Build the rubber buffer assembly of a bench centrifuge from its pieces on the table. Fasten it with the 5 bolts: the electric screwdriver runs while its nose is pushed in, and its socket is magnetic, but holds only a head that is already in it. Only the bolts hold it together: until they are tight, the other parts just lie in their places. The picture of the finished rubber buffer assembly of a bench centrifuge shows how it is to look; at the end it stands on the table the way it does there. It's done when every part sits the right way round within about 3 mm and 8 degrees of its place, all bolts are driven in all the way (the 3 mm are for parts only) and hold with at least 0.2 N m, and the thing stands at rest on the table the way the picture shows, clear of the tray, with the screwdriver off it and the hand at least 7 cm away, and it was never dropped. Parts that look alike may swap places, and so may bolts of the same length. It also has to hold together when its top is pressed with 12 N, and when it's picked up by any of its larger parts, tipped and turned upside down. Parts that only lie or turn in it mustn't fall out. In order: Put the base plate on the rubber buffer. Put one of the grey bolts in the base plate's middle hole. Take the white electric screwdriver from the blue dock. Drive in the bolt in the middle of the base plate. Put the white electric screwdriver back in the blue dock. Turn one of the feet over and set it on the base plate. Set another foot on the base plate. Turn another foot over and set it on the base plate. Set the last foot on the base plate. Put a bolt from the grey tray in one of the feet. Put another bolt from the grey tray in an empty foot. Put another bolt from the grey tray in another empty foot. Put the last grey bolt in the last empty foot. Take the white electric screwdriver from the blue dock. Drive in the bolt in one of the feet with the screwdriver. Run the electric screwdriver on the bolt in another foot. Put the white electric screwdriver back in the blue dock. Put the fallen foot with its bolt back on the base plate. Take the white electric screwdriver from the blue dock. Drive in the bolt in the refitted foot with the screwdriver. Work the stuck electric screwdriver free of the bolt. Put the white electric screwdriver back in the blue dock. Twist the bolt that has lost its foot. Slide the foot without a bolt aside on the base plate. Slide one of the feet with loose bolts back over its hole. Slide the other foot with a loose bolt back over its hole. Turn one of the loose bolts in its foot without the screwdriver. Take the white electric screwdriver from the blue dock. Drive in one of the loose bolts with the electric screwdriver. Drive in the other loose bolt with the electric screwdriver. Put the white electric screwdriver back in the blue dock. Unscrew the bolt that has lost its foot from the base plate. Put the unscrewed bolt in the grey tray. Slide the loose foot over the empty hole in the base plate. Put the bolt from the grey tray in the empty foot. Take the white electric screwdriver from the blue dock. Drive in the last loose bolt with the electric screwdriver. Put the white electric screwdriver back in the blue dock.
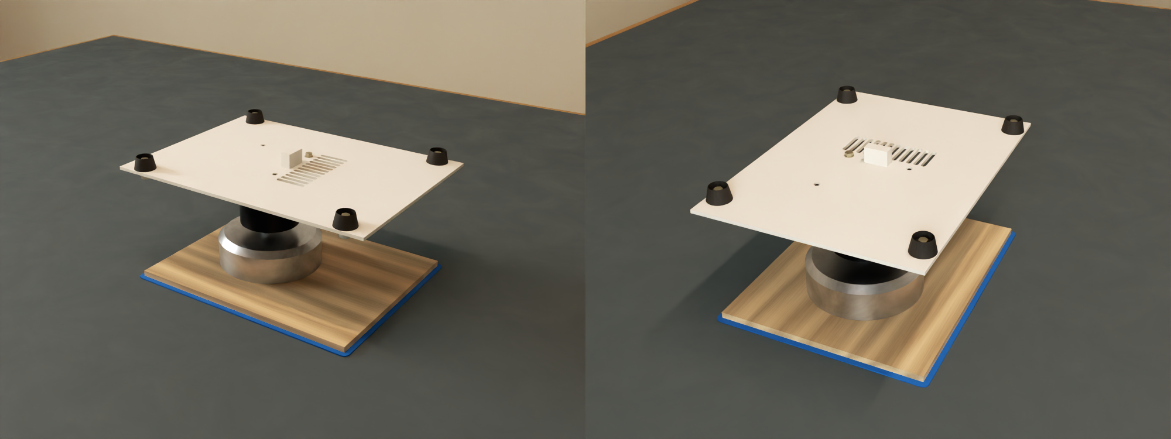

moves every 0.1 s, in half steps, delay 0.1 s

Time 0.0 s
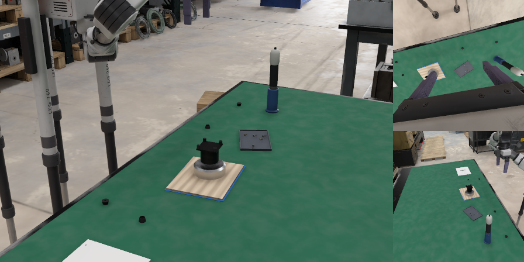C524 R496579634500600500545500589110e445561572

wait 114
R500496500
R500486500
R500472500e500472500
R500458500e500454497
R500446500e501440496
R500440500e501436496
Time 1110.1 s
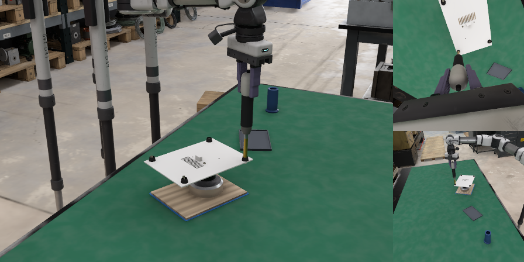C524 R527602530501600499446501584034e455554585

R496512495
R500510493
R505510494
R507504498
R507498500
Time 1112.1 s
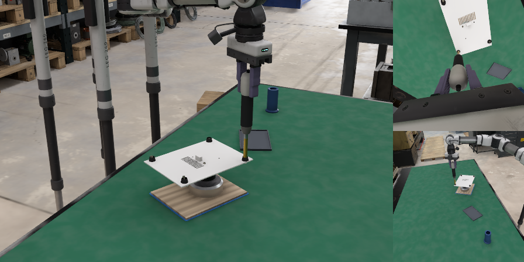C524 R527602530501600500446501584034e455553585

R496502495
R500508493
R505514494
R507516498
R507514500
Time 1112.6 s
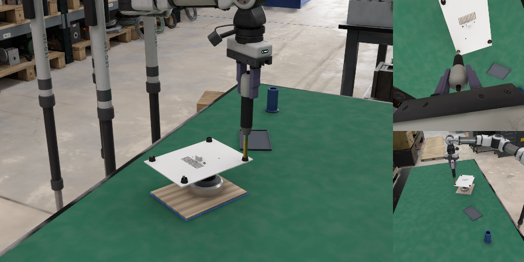C524 R527603530500600500445500583034e457554585

R505510504
R502508507
R498502506
R494496501e493506500
R494496498
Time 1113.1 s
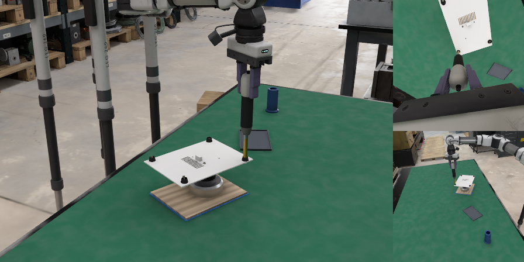C524 R527602530501600499446501584034e455554585

R496500495
R500500493
R505502494
R508506496
R507512500
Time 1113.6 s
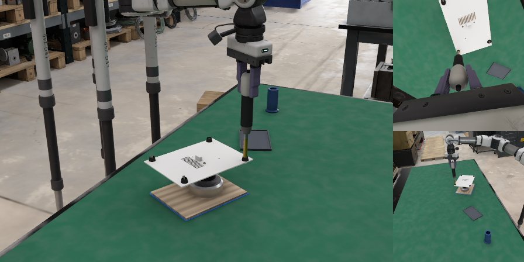C524 R527602530500600501445500584034e457555585

R505514504
R502512507
R499510504
R494508501
R495502496
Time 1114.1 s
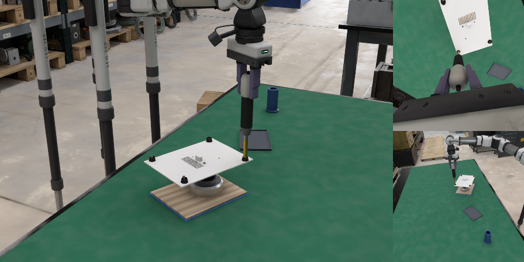C524 R527603530501600499446501584034e455555585

R496496495
R502496494
R505500494
R507500498
R506502502
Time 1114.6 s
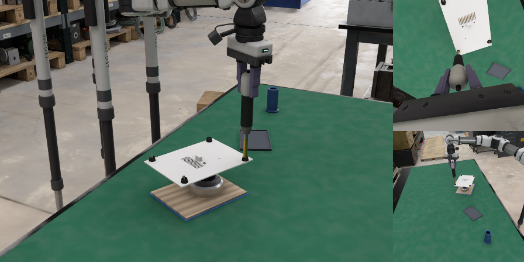C524 R527602530500600501446500584034e457554585

R502506504
R500512507
R496514505
R494512501
R495510496
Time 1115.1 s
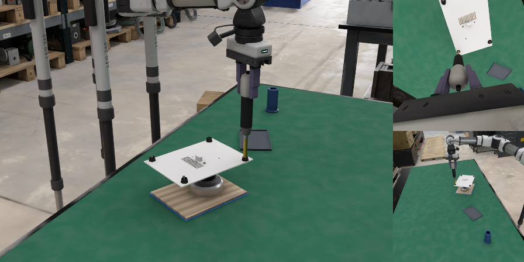C524 R526603530501600500445501583034e455555585

R495508494
R499504494
R502500497
R503498500
R501498498
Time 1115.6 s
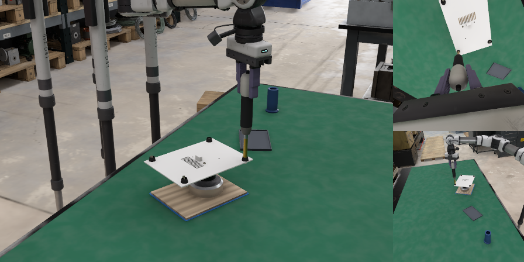C524 R527602530501600500445500584034e456555585

hold
hold
hold
hold
hold
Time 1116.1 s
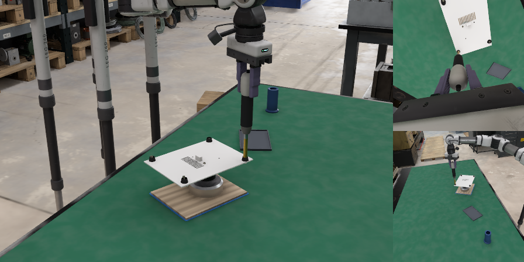C524 R527602530501600500445500584034e456554585

hold
hold
hold
hold
hold
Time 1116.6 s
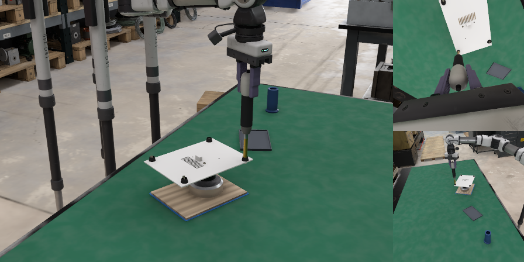C524 R527602530501600500445500584034e456554585

hold
hold
hold
hold
hold
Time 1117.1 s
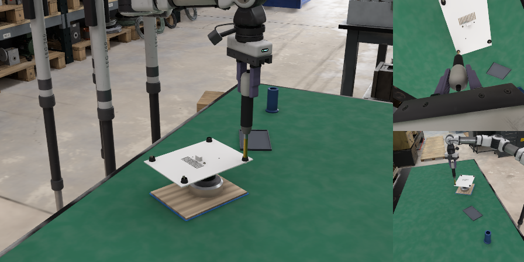C524 R527602530501600500445500584034e456554585

hold
hold
hold
hold
R500502500
